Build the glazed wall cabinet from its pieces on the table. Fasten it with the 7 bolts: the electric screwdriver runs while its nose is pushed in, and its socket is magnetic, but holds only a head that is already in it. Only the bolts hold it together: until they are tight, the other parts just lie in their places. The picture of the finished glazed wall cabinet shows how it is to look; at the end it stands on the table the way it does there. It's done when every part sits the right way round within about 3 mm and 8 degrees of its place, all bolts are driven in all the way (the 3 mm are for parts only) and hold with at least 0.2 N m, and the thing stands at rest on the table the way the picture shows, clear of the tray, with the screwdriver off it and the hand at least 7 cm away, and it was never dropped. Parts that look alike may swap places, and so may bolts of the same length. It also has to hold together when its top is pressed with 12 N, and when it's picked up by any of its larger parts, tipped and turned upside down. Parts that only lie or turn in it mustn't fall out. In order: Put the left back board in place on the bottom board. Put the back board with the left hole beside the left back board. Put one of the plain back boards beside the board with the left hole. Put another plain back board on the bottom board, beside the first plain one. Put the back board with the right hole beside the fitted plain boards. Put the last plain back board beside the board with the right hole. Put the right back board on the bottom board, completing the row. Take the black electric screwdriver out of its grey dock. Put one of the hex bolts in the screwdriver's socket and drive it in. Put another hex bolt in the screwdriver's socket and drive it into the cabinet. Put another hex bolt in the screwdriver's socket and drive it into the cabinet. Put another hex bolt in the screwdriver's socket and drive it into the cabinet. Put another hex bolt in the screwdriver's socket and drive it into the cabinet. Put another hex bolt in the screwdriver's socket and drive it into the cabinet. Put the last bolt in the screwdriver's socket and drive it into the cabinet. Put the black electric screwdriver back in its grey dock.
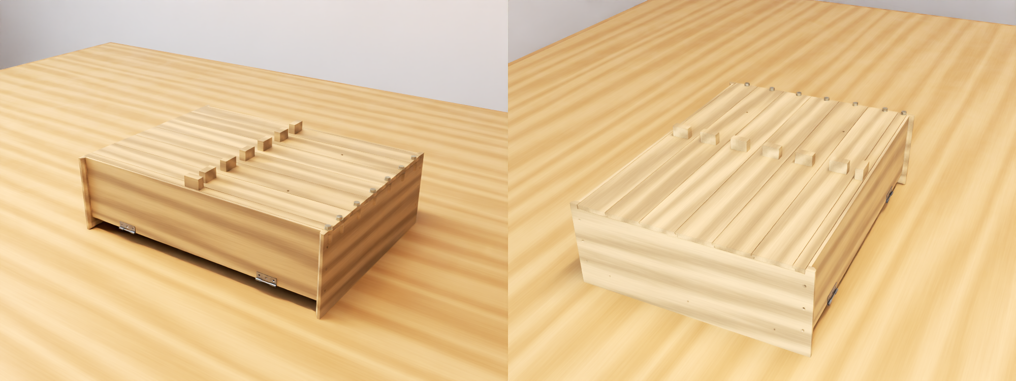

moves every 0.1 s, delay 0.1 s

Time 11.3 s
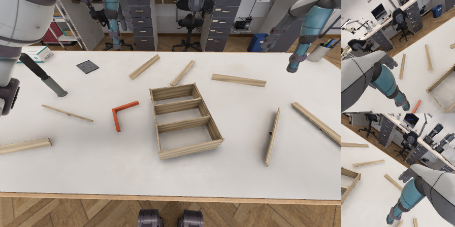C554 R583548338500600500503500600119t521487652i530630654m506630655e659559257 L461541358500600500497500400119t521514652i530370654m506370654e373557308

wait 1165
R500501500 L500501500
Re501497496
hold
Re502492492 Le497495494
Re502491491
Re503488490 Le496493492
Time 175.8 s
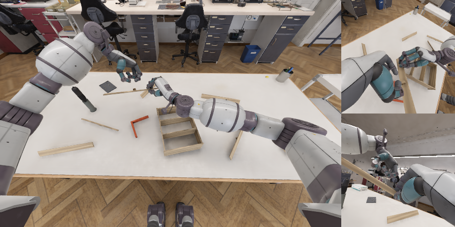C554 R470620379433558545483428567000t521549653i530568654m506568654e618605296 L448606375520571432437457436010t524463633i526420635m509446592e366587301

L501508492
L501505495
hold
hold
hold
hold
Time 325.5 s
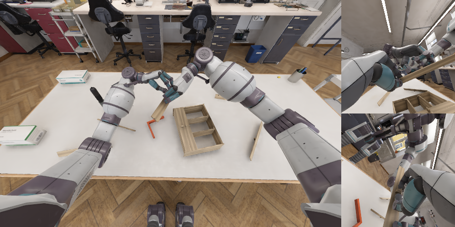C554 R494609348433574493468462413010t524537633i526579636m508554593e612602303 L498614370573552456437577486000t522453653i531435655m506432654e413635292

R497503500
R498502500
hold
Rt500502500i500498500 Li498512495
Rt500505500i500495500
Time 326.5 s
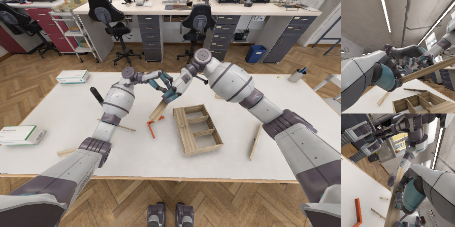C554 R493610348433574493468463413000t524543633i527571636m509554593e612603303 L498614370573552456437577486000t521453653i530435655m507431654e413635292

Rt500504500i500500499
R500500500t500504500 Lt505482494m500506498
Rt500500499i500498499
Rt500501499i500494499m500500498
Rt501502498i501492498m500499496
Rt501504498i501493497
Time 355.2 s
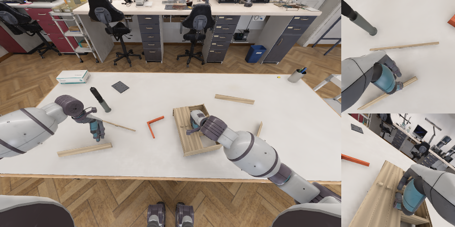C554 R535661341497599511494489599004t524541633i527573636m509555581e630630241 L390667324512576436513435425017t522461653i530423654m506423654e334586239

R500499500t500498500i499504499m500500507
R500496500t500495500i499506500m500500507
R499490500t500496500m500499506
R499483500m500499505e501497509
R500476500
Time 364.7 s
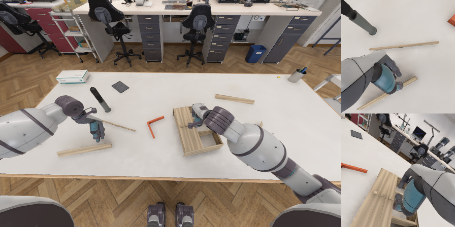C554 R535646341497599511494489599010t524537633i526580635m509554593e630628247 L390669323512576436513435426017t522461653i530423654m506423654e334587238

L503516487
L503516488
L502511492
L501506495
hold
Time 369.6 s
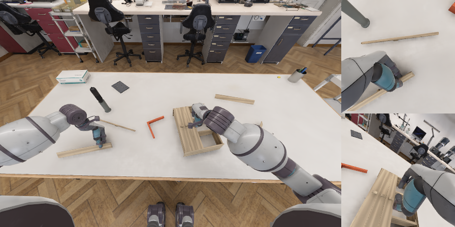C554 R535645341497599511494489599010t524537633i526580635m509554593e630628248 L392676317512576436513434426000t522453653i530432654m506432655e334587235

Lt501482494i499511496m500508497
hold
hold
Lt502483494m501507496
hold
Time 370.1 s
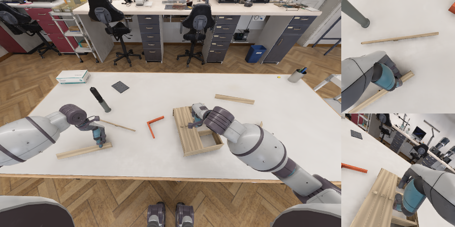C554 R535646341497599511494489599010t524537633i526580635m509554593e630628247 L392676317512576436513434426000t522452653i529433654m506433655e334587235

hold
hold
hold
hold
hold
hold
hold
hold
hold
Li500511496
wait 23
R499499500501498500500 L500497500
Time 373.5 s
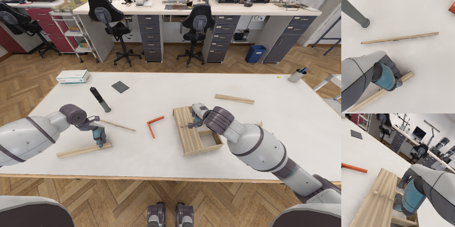C554 R535646341497599511494489599010t524537633i526580635m509554593e630628247 L392676317512576436513434426000t522452653i529433654m506433655e334587235

R498498501501496501500 L500492500
R496496502502492501500 L500485500
R494494503504488502500e514486499 L501480500
R492492503505484503500 L503474502500501499500
R492490504505482504500 L506470505501502497500
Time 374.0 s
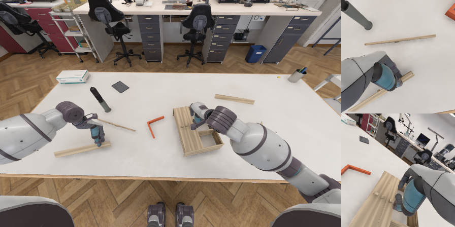C554 R532643342493599515479484596010t524537633i526580635m509554593e635623247 L392668317512576436513435425000t522452653i529433654m506433655e332582236

R491489505505481505500 L510466510503504494500
R491489505506480505500 L515465514504506491500
R491489505506480505500 L521466519506508487500
R490489505506480505500 L525469523507509485500
R490489505506480505500 L525469524508509484500
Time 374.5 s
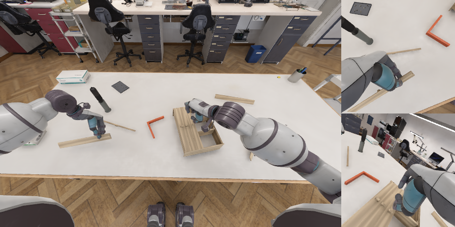C554 R527638345481596520450473582010t524537633i526580635m509554593e644613248 L401651325518579441493441420000t522452653i529433654m506433655e331579238

R490490505506480504500 L525469523508510484500
R490489505505480504500 L525468522508510484500
R491489506505480504500 L526471520507510483500
R491489506505480505500 L525472519507509483500
R491490507505480505500 L526474518508510483500t503482494
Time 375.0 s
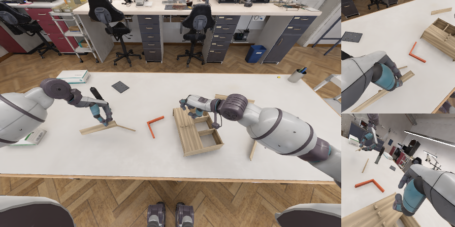C554 R521632347469593521427462558010t524537633i526580635m509554593e649601255 L414636336530579447464457417000t522452653i529433654m506433655e335587242

R491490506505480505500 L525475516508510484500
R490490507505480505500 L524478514508510484500
R490489507506480504500 L524480513508510484500
R490489506506480504500 L526480512508510483500
R490488506505480504500 L526481510508510483500
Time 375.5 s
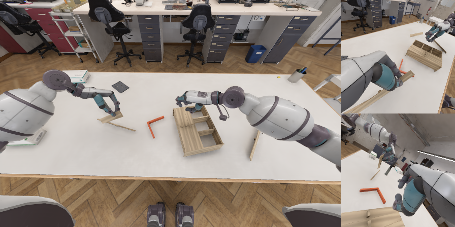C554 R516627350457588518416453526010t524537633i526580635m509554593e648597264 L428625343542576451441482421000t522452653i529433655m506433655e342599248

R490489507505480504500 L526482509508510483500
R489489507505480504500 L526484507507510484500
R488490506505480504500 L525485506507510484500
R488489506505480504500 L526486505508510484500t502483494m500506497
R489489506505480504500 L526487505508510483500
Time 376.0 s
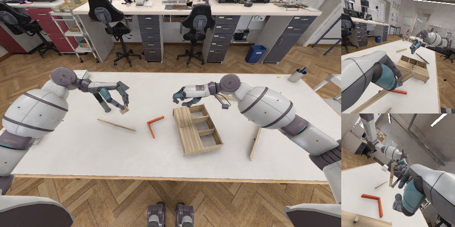C554 R510621353446583509416446492010t524537633i526580635m509554593e638605274 L441616346554570453427511433000t522452653i529433655m506433655e353613255

R490489507505480503500e475506528 L527488503508510483500
R490491507505480503500 L526489502507510484500
R490490508506481503500 L526491501507510484500
R489492507505481503500 L525493500508510484500
R489490507505480503500 L525495498508510484500
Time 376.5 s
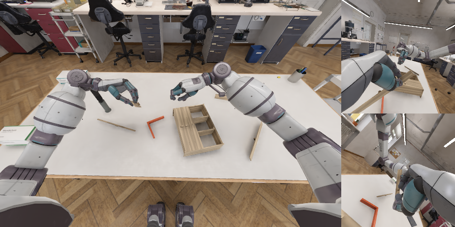C554 R505616356439579498428444460010t524537633i526580635m509554593e624608287 L454611347564559451424541449000t522452653i529433655m506433655e368626262

R489490507505480502500 L526495496508510484500
R489490507506481502500e471493532 L527496494508510484500
R488492506505482502500 L527496493508510484500
R487496504504484502500 L526498492508511484500
R486500502503487501500 L525499491507511484500
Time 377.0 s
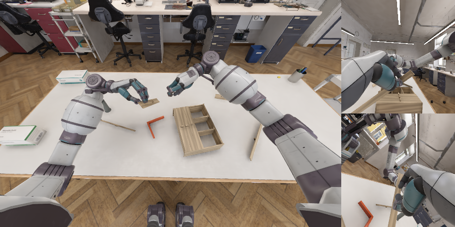C554 R499611359437576486448445434010t524537633i526580635m509554593e610606302 L468608344570548447432567470000t522452653i529433655m506433655e385637266

R487505500503491500500 L523500490507510485500
R489507499502495500500 L520500491506508488500
R493507498 L515500493504506491500
R495506498 L511499495503504494500
R497504499 L506500498
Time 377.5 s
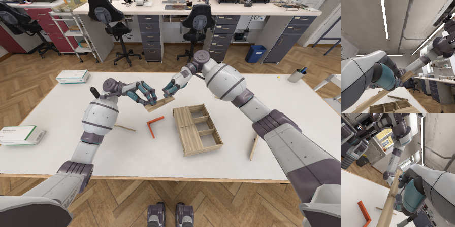C554 R494614358438576482455446429010t524537633i526580635m509554593e603607305 L477607340571539442443581485000t522452653i529433655m506433655e397643269

L502500499501501499500
Lt501482494
Lm500505498
hold
hold
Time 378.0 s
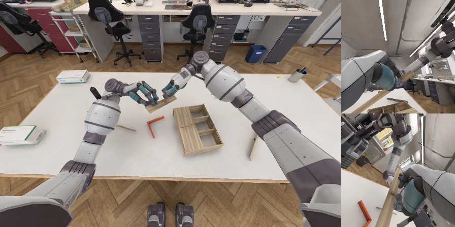C554 R494615358438577482454447429010t524537633i526580635m509554593e603607305 L477607339571539441444582486000t522452653i529432655m505433655e398643269

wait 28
Lt501483493
hold
hold
hold
R500502499
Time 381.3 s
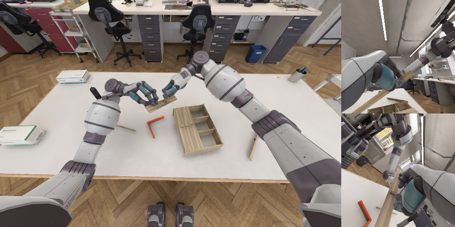C554 R494615358438577482454447429010t524537633i526580635m509554593e603607305 L477607339571539441444582486000t522452653i529432655m505433655e398643269

R499504498499501501500
R498505497498502501500
R498505496498502501500
R499505496499502501500
R499506497499502502500e504503495
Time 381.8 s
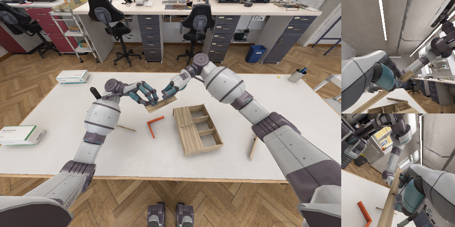C554 R493617357437575482454445431010t524537633i526580635m509554593e604609303 L477607339571539441444582486000t522452653i529432655m505433655e398643269

R499505498
R498505498499501501500
R496505498
R495505498
R495504499 Lt500483494
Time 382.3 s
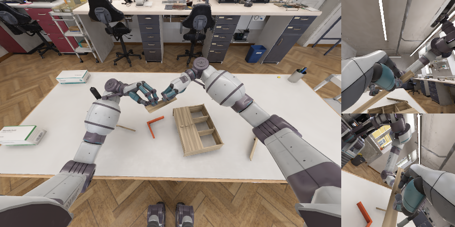C554 R492619356435574482453443433010t524537633i526580635m509554593e604611302 L477607339571539441444582486000t522452653i529432655m505433655e398643269

R496505499
R497505499
R497505499
Lt501483494
R499501500
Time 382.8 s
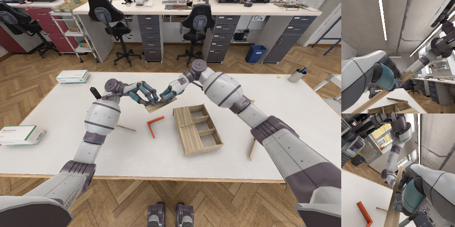C554 R490622355435574482453443433010t524537633i526580635m509554593e603612302 L477607339571539441444582486000t521452653i529432655m505433655e398643269

Rt500501500
Rt500505500i500496500
Rt500506500i501495500
Rt500504500i501495500
Rt500502500i501495500
Rt500501500i500495500
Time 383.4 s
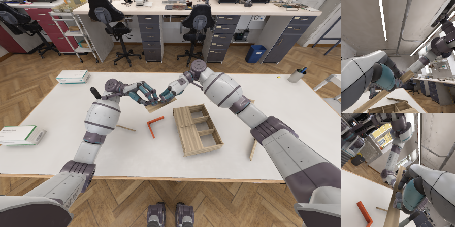C554 R490622355435574482453443433002t524542633i527575635m509554593e603612302 L477607339571539441444582486000t521452653i529432655m505433655e398643269

Rt500502500i500495500
Rt500503500i500495500
Rt500504500i501495500
Rt500500499i500499499
Rt501502498i501498498m500500498
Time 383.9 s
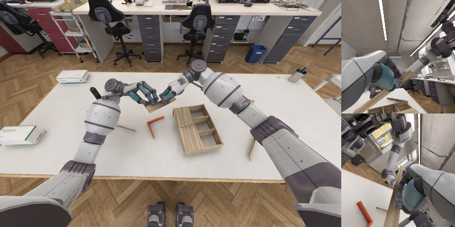C554 R490622355435574482453443433000t524544634i527569636m509554593e603612302 L477607339571539441444582486000t521452653i529432655m505433655e398643269

Rt501504497i501496497m500499496 Li500512495
hold
Rt500505499i500495498m500500496
Rm500500496 Li500511496
Ri501495498m500500496
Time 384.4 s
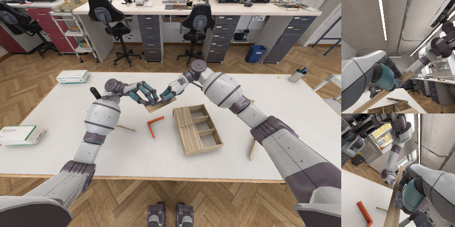C554 R490622355435574482453443433000t524545633i527569635m509554588e603612302 L477607339571539442444582486000t521452653i530433654m505433655e398643269

Rt501504498m500500496
Rm500500496
Rm500500496
Rm500500496
Rm500501497
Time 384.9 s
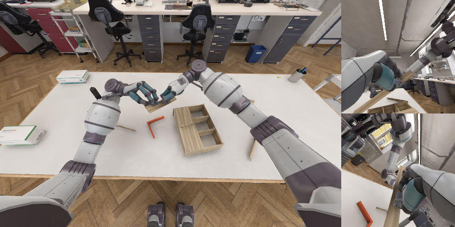C554 R490622355435574482453443433000t524545633i528569636m509554581e603612302 L477607339571539442444582486000t522452653i531432655m505433655e398643269

hold
Rm500502499
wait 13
Li499512495
hold
Lt501485495i499511496
Lt500493498i499505498m500502499
Lt500500499i500499500m500499500
Lt500501500
Li501499500m500499500
Li500499500m500499500
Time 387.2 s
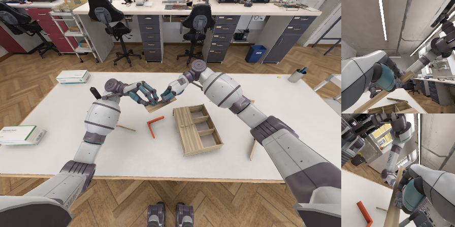C554 R490622355435574482453443433000t524545633i528569635m509556579e603612302 L477607339571539442444582486003t521455653i531431655m505432655e398643269

Lt500501500i500498500m500498500
Ri501495497 Lt500502500i500497500m500497500
hold
Lt500502499i500499500
Lt500500499
L498499502t500503500i500497500m500495500
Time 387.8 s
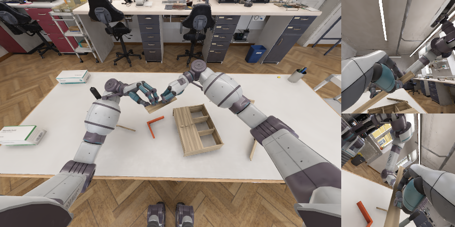C554 R490622355435574482453443433000t525545633i528569635m509556579e603612302 L477607339571539442444582486008t521457653i531428655m505429655e398643269

L495497505t500506501i499493500m500492500
L490495509i499494500m501493500
L485493512t500504500
L482490514t500501500
L482489515
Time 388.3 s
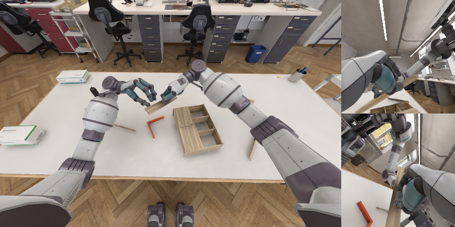C554 R490622355435574482453443433000t524545632i528569635m509556579e603612302 L472604344571539442444582486021t521463653i530422655m506421655e397640273

L485491513
L489493510
L494496505
L497498502
hold
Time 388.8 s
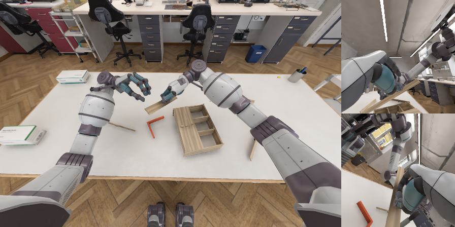C554 R490622355435574482453443433000t524545632i528569635m509556579e603612301 L467601348571539441444582486021t521463653i530422655m506421655e395638276

hold
hold
hold
hold
hold
hold
hold
hold
hold
Rt501504499
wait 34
R501501499500501500500 L499501501500499501500
R504502498499503498500 L497502503499498502500
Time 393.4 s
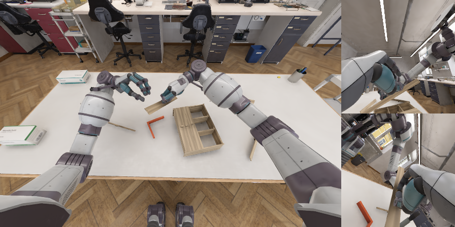C554 R490622355435574483453443433000t525545633i528569635m509556579e603612301 L467602348571539442444581486021t521463653i530422655m506421655e395638276

R508504497499506496500 L494502505499495505500
R512505496499509495500 L490503507499492507500
R516507495498513493500 L486504509500489510500
R519509494498516491500 L483505511499487512500
R521509494498518490500e537491476 L482505513499485514500e469486488
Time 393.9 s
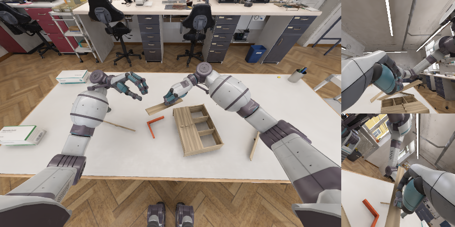C554 R497625353441581491436447444000t525545633i528569635m509556579e614611294 L461604353573548451436573476021t521463653i530422655m506421655e387635273

R522510494498518490500 L481506513499485514500
R522511494497518491500 L482506513499485514500
R522511494497518491500 L482507513499485514500
R522510494498518490500 L483506513499485515500
R521510494498518490500 L482506513500485515500
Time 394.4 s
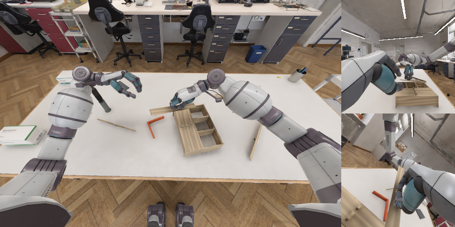C554 R508631351456590504414459470000t525545633i528569635m509556579e631606282 L452608361569565468428555457021t521463653i530422655m506421655e373627268

R520511494498518491500e528483479 L483506513500485514500
R519511495497519492500 L483507513499484514500
R519509495497519494500 L483506513499484514500
R517508495497519496500 L484506514499485514500
R516507495497519497500 L484507514500485514500
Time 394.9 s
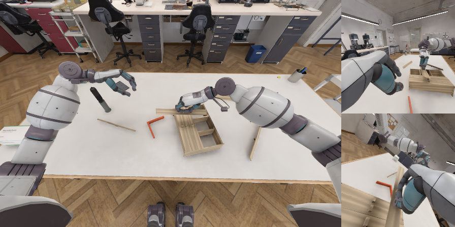C554 R518637349470595511405470502000t525545633i528569635m509556579e643599271 L443612368557580484431536437021t521463653i530422655m506421655e362619263

R514507496496520498500 L484506514500485514500
R513507497496521499500 L483507513499485515500
R512506497496521499500 L484506514499485515500
R512505497496520499500 L485507514499485514500
R512506498496520499500 L485508514499485514500
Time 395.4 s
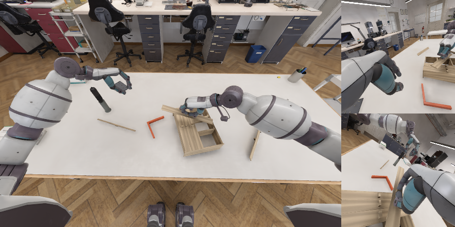C554 R525640347477597513411474537000t525545633i528568635m509556579e650595262 L435616376539592494442519421021t521463653i530422655m506421655e354610263

R512507498497520499500 L485508514499485515500
R512507497497520499500 L485507514500485515500
R512507497496521499500 L485507514500485515500
R512506498496521499500 L485508513499485515500
R512506497496521499500 L486507513499486514500
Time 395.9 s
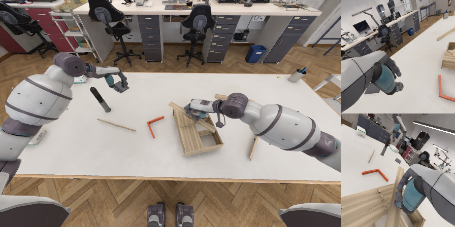C554 R531643346483598513430479568000t525545633i528568635m509556579e651598254 L426620383516599500462506408021t521463653i530422655m506421655e352605267

R512507497496520498500 L487507513499488512500
R512507497496520498500 L490505511499491510500
R512507498496520498500 L493504507499493507500
R512506498497521498500e494513493 L496502504500496505500
R513507498496521498500
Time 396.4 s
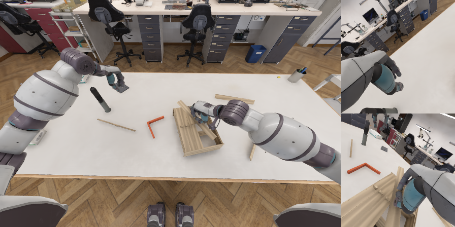C554 R538647345489599511457486589000t525545633i528568635m509556579e649604248 L420622388501600500476500403021t521463653i530422655m506421655e354604271

R512507498496520498500
R512509498496519498500
R510510498497517498500
R508513498497514498500
R505515498497510499500
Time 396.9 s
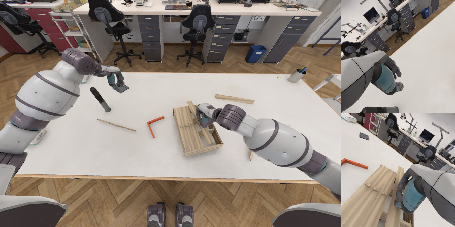C554 R544651344493599508486491599000t525545633i528568635m509556579e645611246 L420622388500600500476500403021t521463653i530422655m506421655e354604272

R503517499498506499500
R502515499
R501512499500501499500
R501507499
hold
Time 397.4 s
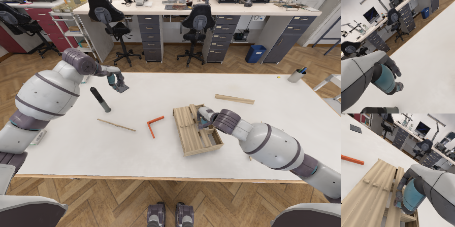C554 R545657343494600506492493599000t525545633i528568635m509556579e643614245 L420622388500600500476500403021t521463653i530422655m506421655e354604272

hold
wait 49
Rt502504498
hold
R499502500
R498505499t501504499
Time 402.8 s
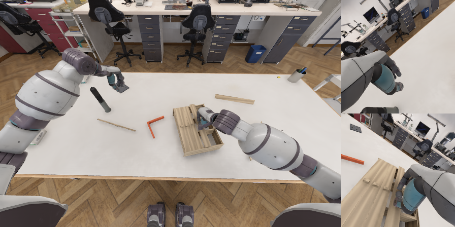C554 R545657343494600506492493599000t525545633i528568635m509556579e643614245 L420622388500600500476500403021t521463653i530422655m506421655e354604272

R498507499
R498507500501500500500
R499506501
R499505501
hold
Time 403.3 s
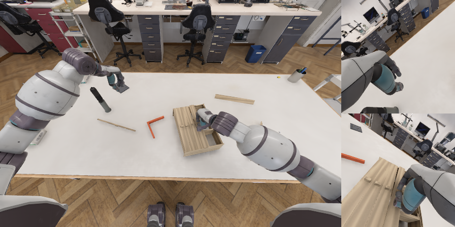C554 R544661343494600507492492599000t525545633i528568635m509556579e642616244 L420622388500600500476500403021t521463653i530422655m506421655e354604272

R500501500
hold
hold
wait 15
Rt500504498
hold
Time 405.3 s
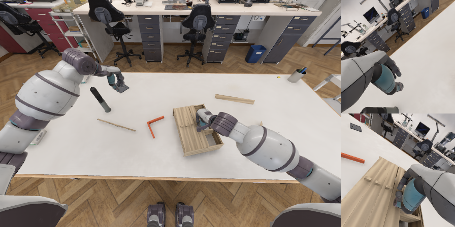C554 R544661343494600507492492599000t525545633i528568635m509556579e642616244 L420622388500600500476500403021t521463653i530422655m506421655e354604272

hold
hold
hold
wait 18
R499500500
R498500499500499500500
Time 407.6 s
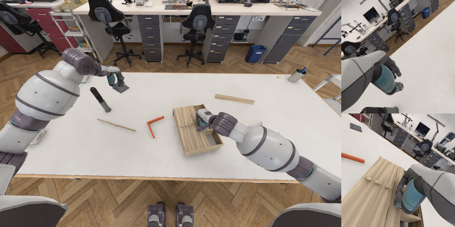C554 R544661343494600507492492599000t525545633i528568635m509556579e642616244 L420622388500600500476500403021t521463653i530422655m506421655e354604272

R497500499
R498500499500499500500
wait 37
Rt501504499
hold
Rt500502499i500498499
